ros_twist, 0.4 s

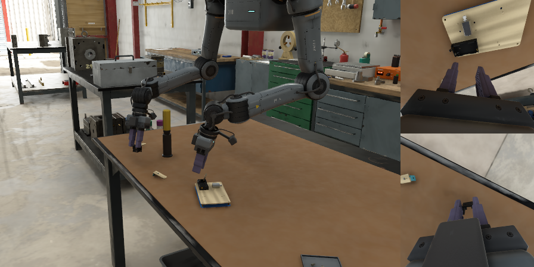R 449 -240 82, 26 18 -95, 59 -81 1, 24. L 345 134 92, 20 -16 -97, 71 71 2, 39. Base. Camera 944 1218 594, -47 -84 -29, -87 49 1

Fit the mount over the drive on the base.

right_twist: {linear: {x: 0.055, y: 0.221, z: 0.076}, angular: {x: 0.21, y: -0.55, z: 0.73}}
right_gripper: {position: 0.015}
left_twist: {linear: {x: 0.044, y: -0.006, z: 0.075}, angular: {x: -0.11, y: -0.77, z: -1.03}}
left_gripper: {position: 0.039}
cmd_vel: {linear: {x: 0.000, y: 0.000}, angular: {z: 0.000}}
